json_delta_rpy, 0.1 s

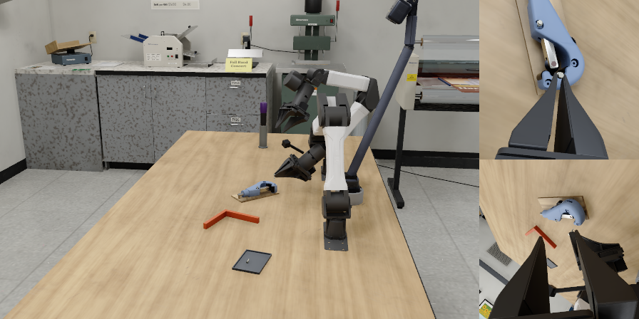R 266 -212 211, 40 47 -79, -71 -38 -59, 33. L 264 -29 80, 72 2 -69, 27 -92 26, 6. Camera 153 1757 693, 13 -95 -30, -99 -14 0

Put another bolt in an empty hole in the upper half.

{"right": {"grip": 0.45}, "left": {"position": {"x": -1.3, "y": -1.1, "z": -3.0}, "grip": 0.01}}
